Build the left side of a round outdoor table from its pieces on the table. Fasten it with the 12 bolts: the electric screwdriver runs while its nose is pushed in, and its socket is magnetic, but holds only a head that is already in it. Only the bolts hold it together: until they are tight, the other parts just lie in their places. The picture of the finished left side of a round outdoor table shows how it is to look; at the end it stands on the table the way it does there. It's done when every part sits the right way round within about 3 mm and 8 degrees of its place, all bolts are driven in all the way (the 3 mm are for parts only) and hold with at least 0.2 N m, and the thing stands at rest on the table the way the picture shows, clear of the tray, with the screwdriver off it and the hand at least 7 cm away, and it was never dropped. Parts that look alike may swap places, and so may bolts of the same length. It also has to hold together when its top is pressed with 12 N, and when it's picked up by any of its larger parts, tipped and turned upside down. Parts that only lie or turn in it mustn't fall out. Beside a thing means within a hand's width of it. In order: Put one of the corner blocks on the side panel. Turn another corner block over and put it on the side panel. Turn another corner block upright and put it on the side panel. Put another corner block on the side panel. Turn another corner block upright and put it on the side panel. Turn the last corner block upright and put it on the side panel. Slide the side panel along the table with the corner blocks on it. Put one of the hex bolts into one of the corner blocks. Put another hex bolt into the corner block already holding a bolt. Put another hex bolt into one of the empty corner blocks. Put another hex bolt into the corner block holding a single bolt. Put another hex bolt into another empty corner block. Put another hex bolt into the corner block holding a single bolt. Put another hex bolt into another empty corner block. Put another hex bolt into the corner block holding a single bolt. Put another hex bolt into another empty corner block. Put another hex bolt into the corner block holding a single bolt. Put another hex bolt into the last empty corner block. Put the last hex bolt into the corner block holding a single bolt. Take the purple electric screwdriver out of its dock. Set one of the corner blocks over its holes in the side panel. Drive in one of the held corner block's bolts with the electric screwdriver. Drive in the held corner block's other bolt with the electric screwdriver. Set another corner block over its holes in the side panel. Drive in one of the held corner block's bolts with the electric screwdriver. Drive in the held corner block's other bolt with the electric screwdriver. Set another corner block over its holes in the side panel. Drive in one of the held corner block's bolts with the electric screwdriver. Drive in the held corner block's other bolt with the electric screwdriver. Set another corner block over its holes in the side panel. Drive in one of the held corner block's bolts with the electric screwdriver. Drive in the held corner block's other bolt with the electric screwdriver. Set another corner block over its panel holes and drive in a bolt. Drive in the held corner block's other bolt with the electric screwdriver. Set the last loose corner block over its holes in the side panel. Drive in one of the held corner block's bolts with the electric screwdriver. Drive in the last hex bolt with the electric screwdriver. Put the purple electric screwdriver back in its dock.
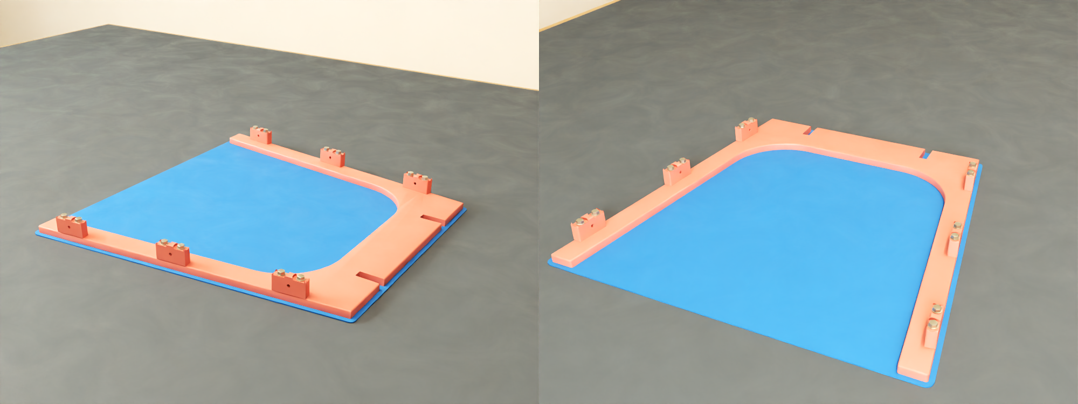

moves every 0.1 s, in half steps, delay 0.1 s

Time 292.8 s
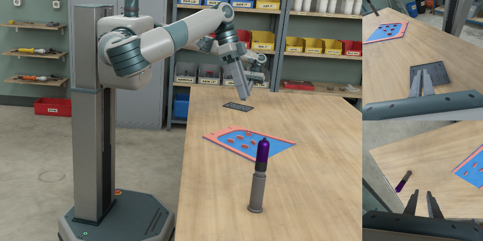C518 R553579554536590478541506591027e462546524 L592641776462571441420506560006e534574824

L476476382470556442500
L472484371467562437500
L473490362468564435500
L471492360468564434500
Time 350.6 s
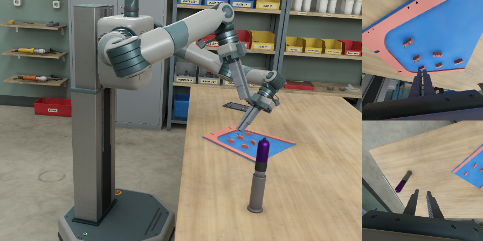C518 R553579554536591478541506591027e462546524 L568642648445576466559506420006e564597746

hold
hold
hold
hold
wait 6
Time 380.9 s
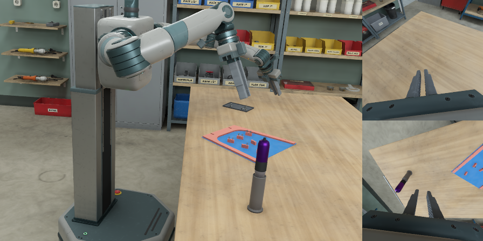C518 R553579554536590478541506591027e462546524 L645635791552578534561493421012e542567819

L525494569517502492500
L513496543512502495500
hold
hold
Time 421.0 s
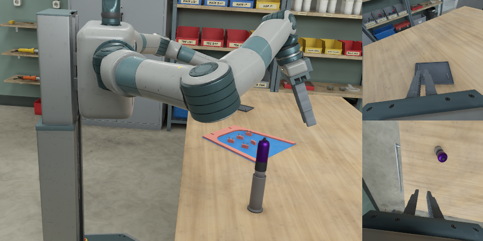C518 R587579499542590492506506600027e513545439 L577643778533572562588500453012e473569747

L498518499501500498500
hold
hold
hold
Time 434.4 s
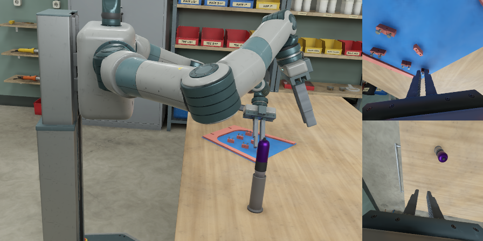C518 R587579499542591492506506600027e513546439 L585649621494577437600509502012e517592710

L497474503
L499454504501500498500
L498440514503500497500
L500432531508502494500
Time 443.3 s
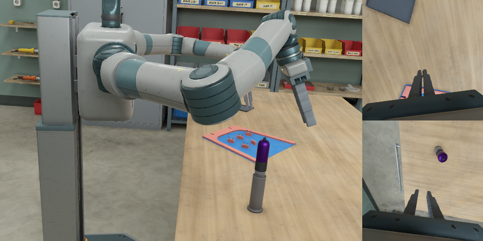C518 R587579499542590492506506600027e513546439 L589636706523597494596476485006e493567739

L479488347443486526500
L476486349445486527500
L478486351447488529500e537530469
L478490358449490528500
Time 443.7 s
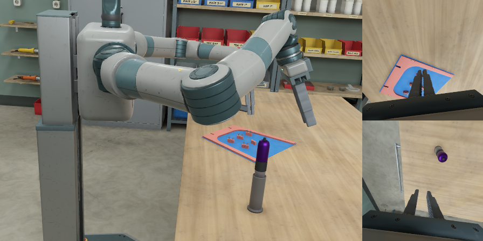C518 R587579499542591492506506600027e513546439 L586634681511593465599488500006e498571735

L482502375456492526500
L484518396465492522500
L491534425475494516500
L494546451
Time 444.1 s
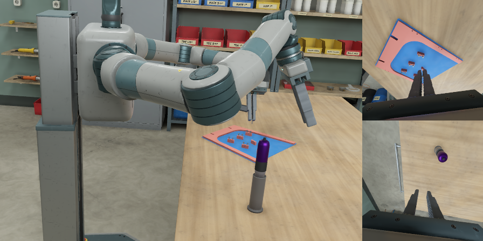C518 R587579499542591492506506600027e513547439 L583634660501582442600504506006e503577730

L497546472
L497540487498500501500
L498526493
hold
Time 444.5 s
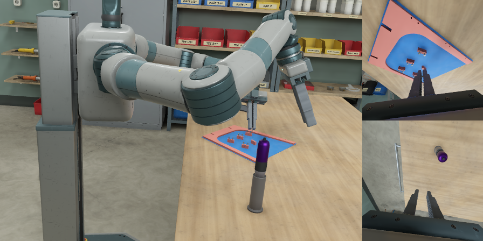C518 R587579499542591492506506600027e513547439 L583642653498578437599508507006e505583727

hold
hold
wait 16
L498498499
L498500491501500498500
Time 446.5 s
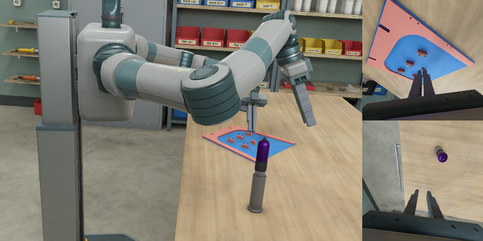C518 R587579499542591492506506600027e513547439 L583643652498578437599509507006e505584727

L501500482
L501502473
L501502473499500498500
L499504479
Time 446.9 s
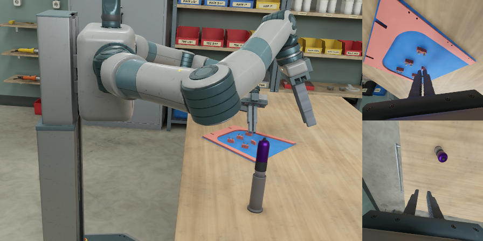C518 R587579499542590492506506600027e513547439 L583644650498578437599508507006e506584726

L499506487
L498510491
L498512493
L497514495
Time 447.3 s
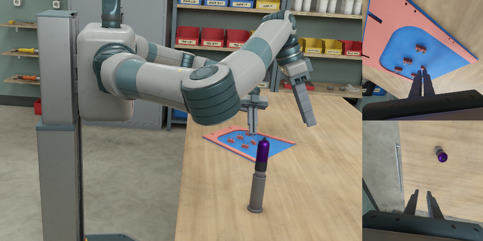C518 R587579499542590492506506600027e513547439 L583645647499577437599507507006e506585725

L497512497
L498510499
L498506499
L498504499
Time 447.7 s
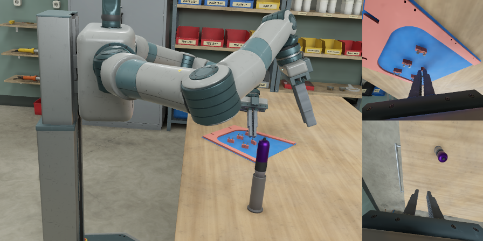C518 R587579499542591492506506600027e513547439 L583648646499577437599507507006e506586725

hold
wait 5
L498500501
L498502501
L498504501
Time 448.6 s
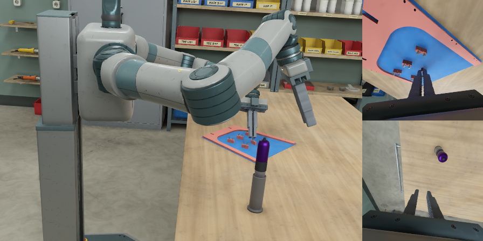C518 R587579499542591492506506600027e513547439 L583648646499577437599507507006e506587724

L498504499
hold
L498500499500500500515
L498498501500500500506
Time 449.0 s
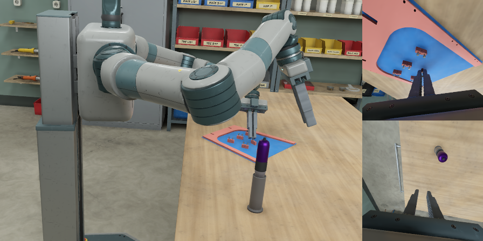C518 R587579499542591492506506600027e513547439 L583649646499577437599507507006e506587724

hold
hold
hold
hold
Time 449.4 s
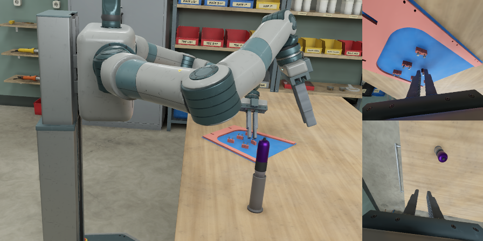C518 R587579499542591492506506600027e513547439 L583649646499577437599507507012e506587724

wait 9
L498496499
L498490499
L500476500
L499456504502500499500
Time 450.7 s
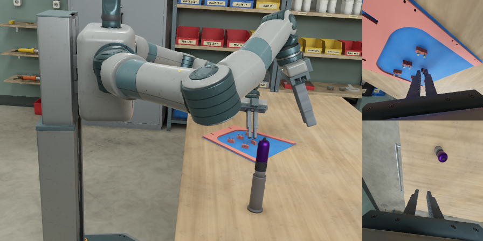C518 R587579499542591492506506600027e513547439 L583648646499577437599507507012e506587724

L499442512505500497500
L496434530510502494500
L496440555515504491500e492450521
L496454584522508487500
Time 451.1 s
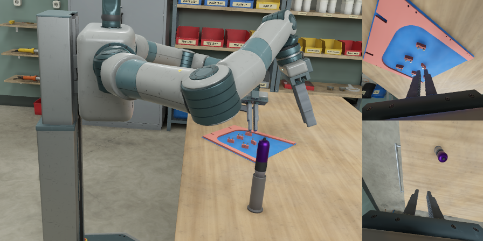C518 R587579499542591492506506600027e513547439 L583639649500580440600505507012e506583726

L495472611531510485500
L495488629536512483500
L494498639540512484500
L495502644542514482500
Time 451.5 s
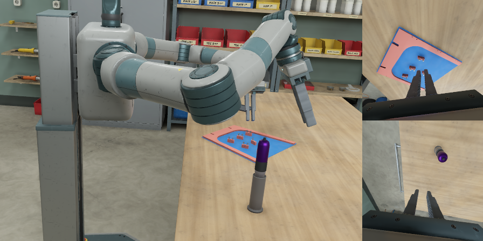C518 R587579499542591492506506600027e513546439 L583635667505589454600495501012e501575732

L494502645543514485500
L494502647543514485500
L493502649545514487500
L493502649545516487500e469474523
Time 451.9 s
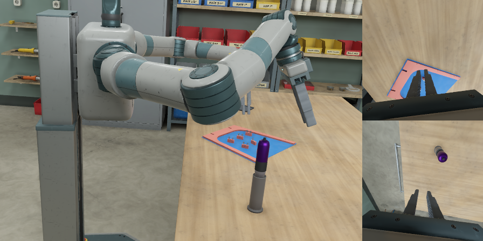C518 R587579499542591492506506600027e513546439 L582636692510596476599487491012e495570737

L495498650547516488500
L495496650546516490500
L494496647546516491500
L494496647546514491500
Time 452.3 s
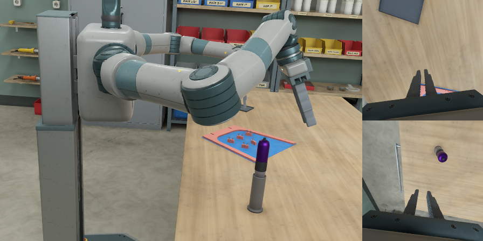C518 R587579499542590492506506600027e513547439 L581636717516599500596484478012e489566741

L494496647545514493500
L492496647547514494500
L491496649547514496500e476492512
L492494647548514498500
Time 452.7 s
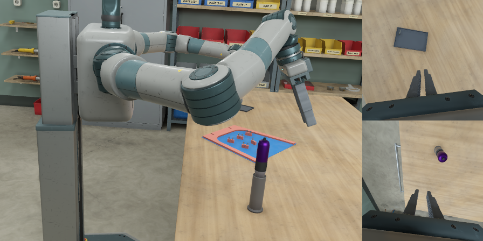C518 R587579499542590492506506600027e513547439 L580636741521595523593488466012e484565744

L492492647548514498500
L492490645548514500500
L491492642548512500500
L493496637545510502500
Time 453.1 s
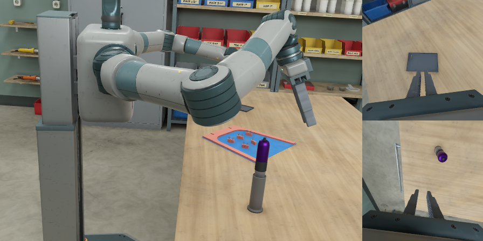C518 R587579499542590492506506600027e513547440 L579635766524586546590498457012e480564746

L494504623541510503500
L496516600535508501500
L497532574525506500500
L497546543516504500500
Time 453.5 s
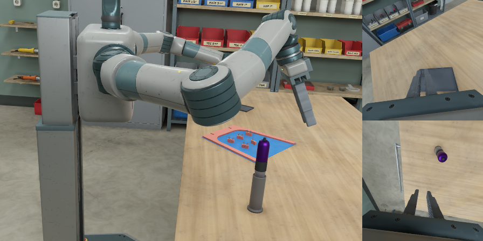C518 R587579499542590492506506600027e513547440 L578637786525574562588510453012e478566746

L499550520
L498544506
L498532499
hold
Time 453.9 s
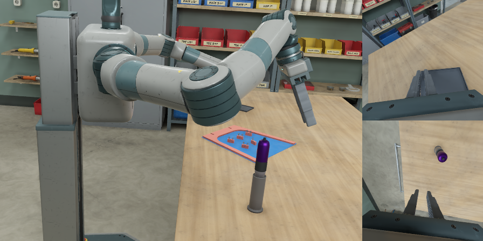C518 R587579499542590492506506600027e513547440 L579645790526571566587512452012e479570745

hold
L498500499
hold
hold
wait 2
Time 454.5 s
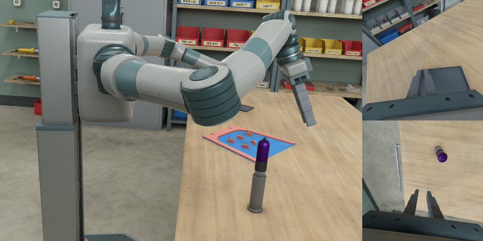C518 R587579499542590492506506600027e513547440 L578647790526571566587512452012e479571745

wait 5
L498502499
L501506498
L501512498
L501518498
L498518499
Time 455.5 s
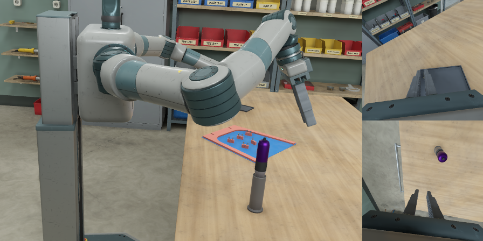C518 R587579499542590492506506600027e513547440 L579648790526571566587512452012e480571745

L498516499
L500510500
L501506498
L499504498
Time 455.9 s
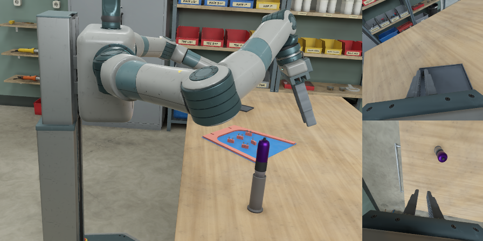C518 R587579499542590492506506600027e513547440 L579651790526571566587512452012e481572744

hold
hold
L499500498500502500500
L499500498500502500488
hold
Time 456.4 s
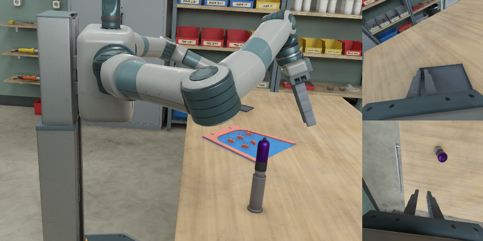C518 R587579499542590492506506600027e513547440 L579651790526570566587512452012e481573744

hold
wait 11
L498496499
L499488498
L499470498498498499500
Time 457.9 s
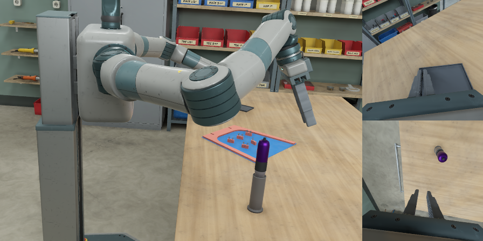C518 R587579499542590492506506600027e513547440 L579651790527570566587512452006e481573744

L501448496499496496500
L505432483495490488500
L508426463491482481500
L515436436484466467500
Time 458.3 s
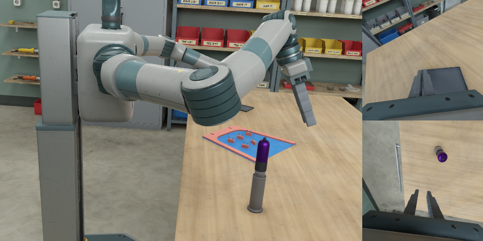C518 R587579499542590492506506600027e513547440 L579645789527570566588510453006e479570745

L524452411477454453500
L531472390472442443500
L534484379468434435500
L536488371464430432500
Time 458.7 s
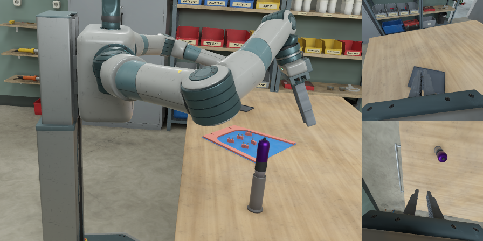C518 R587579499542590492506506600027e513547440 L583636776529571564596484475006e480569745

L536490367462430432500
L534492366460428431500e549526470
L533492368460428431500
L535492371460428433500
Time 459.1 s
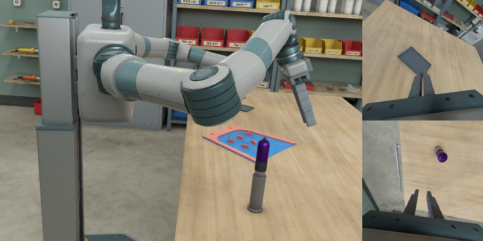C518 R587579499542591492506506600027e513547440 L589635754531573561583447520006e487574741

L535492371459426435500
L536492371457426435500
L537492369457426435500
L537492369457426437500
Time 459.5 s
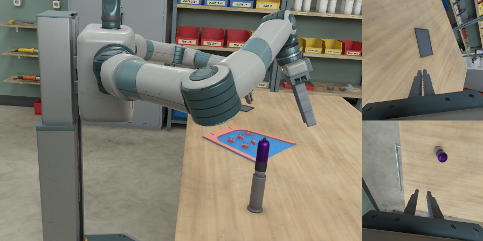C518 R587579499542591492506506600027e513547439 L595634733534574557541433562006e497579734

L535494369456426439500e567540435
L536494367454424438500e569514436
L536494367454424440500e573488437
L536492367454424440500e571476434
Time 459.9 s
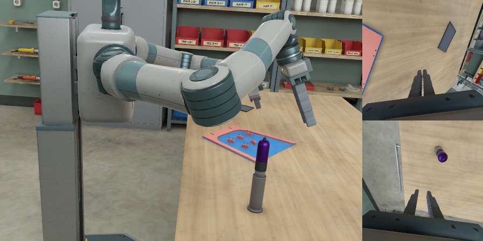C518 R587579499542591492506506600027e513547440 L602633711537575554486447584006e507586724

L535492371453424442500e571470434
L532492378454428446500e566474433
L529492390457436451500e556480436
L524492411465448462500e544484445
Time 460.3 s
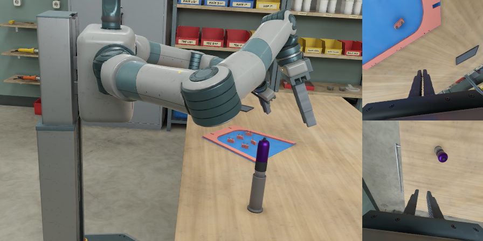C518 R587579499542591492506506600027e513547440 L608632689540576551438482576006e519582714

L518494434473462470500e534484459
L510498461484476481500
L503498482
L499498496497496497500
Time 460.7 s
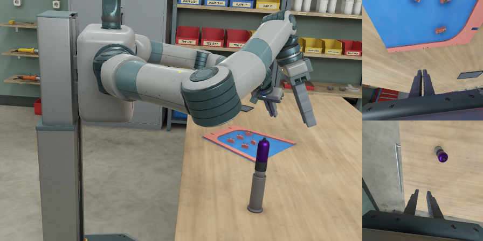C518 R587579499542591492506506600027e513547439 L612631676542577549420507559006e525579706

hold
L498498501
hold
hold
B495495500
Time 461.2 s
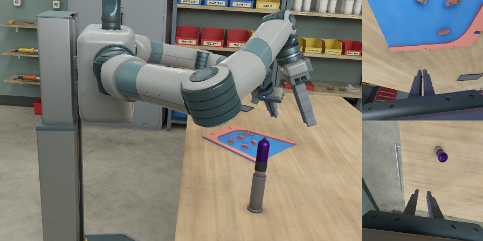C518 R587579499542590492506506600027e513547440 L612631675542577548419509558006e525579706

B486486500
B476475500
B468467499
B462461499
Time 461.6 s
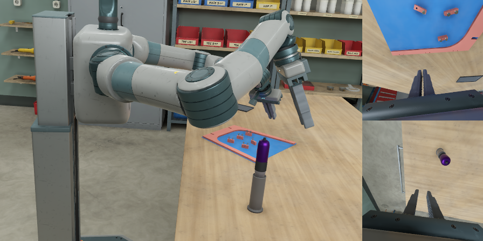C518 R583579494541591491506507600027e508547433 L608632670542577548419509558006e521579700

B458457499
L500500500500498500500 B457456500
B459458500
L499500502 B463463499
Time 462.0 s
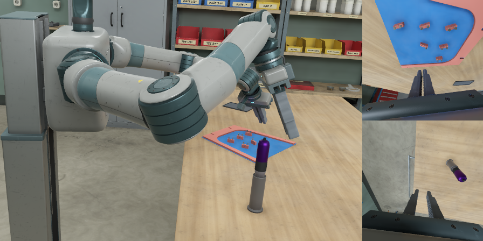C518 R567579472542590492507506600027e493547413 L592631649542577548419509558006e506579680

B470469499
B478477500
B488487500
hold
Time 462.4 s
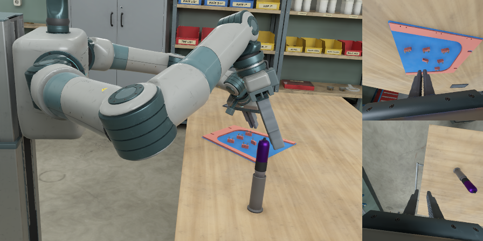C518 R555579456542590492507506600027e481547398 L581630633542577549418509557006e494579664

hold
hold
hold
hold
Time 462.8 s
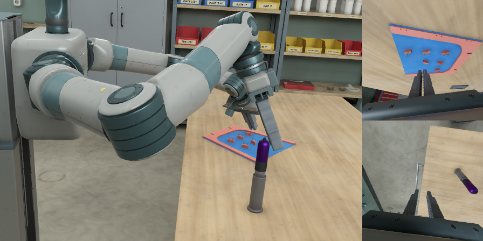C518 R555579456541591491507506600027e480547397 L581632633542577548418509557006e494579663

hold
hold
hold
hold
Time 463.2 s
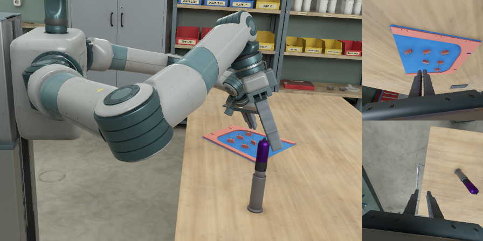C518 R554579455542590492507506600027e480547397 L580631632542577548418509557006e494579663

hold
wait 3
L498500501
L499506502
L499514504
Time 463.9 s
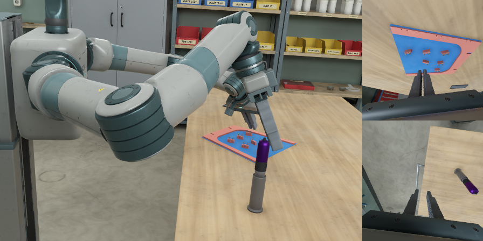C518 R555579456542591492507506600027e480547397 L580631632542577548418509557006e494579663

L500528506
L502540509
L503548511
L504550509
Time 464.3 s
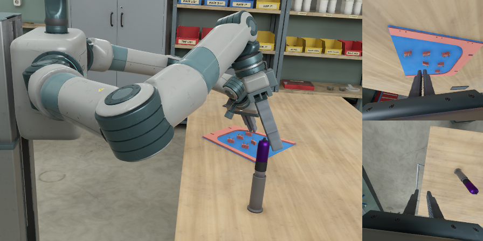C518 R555579456542591492507506600027e480547397 L581635633542577548418508557006e493581663

L502542509
L502530507499502498500
hold
L499506504
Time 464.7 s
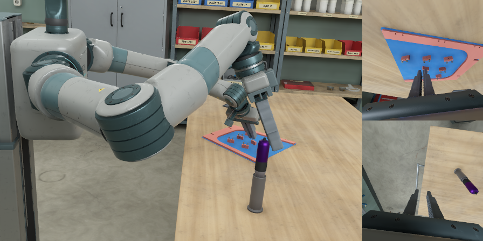C518 R555579456542591492507506600027e480547397 L581643634542577548419509557006e492585662

hold
L498500501
hold
hold
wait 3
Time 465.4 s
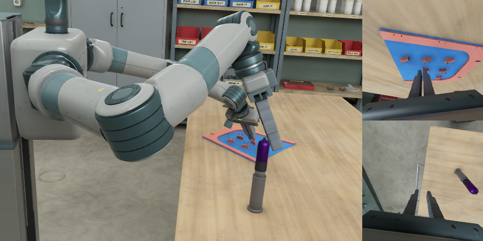C518 R555579456542591492507506600027e480547397 L581644634543577548419509558006e492585663

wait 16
L501498504
L505500512499500498500
L509502519
L512504524497500495500
L511504522497500495500
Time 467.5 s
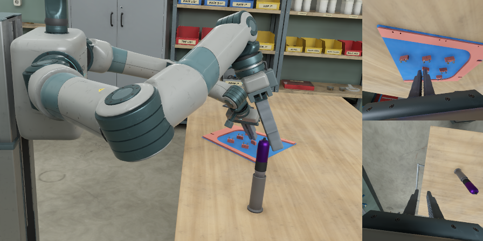C518 R555579456542591492507506600027e480547397 L583644636543577547419510558006e492585663

L506506516
L504508509
L502512507
L503514505
